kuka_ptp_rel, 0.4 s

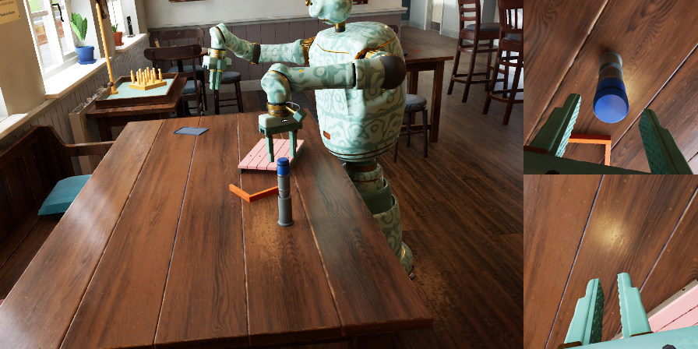R joints 89 59 -56 108 132 -134 -16, 513 -321 270, 21 0 -98, -92 -34 -20, 16. L joints 126 67 -115 92 133 -107 -28, 504 430 215, 0 0 -100, 100 9 0, 58. Torso joints 260. Base. Camera 927 1586 683, -27 -88 -39, -94 32 -6

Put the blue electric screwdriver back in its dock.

L: PTP_REL {A1 2.85, A2 -0.58, A3 0.61, A4 -1.04, A5 3.74, A6 -4.70, A7 1.98}
